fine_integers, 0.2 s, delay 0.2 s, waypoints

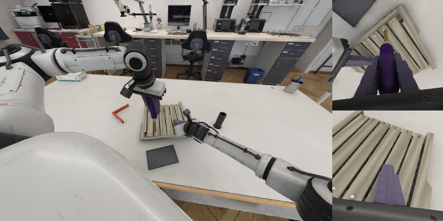R 525 288 804, 40 71 -58, 87 -49 0, 0. L 403 334 960, 23 6 -97, -27 96 0, 30. Base. Head 38 42. Camera 135 51 1306, 58 46 -67, 62 -78 0
52529,28838,80385,-21031,-12349,-10923,0,40338,33392,95995,-3902,28719,429,2971,0,0,0,6697,7361

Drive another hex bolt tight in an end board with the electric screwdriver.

52493,28679,79547,-21188,-12352,-10817,108,39643,34754,96795,-3897,28656,485,1989,-1,-3,-3,6726,7361
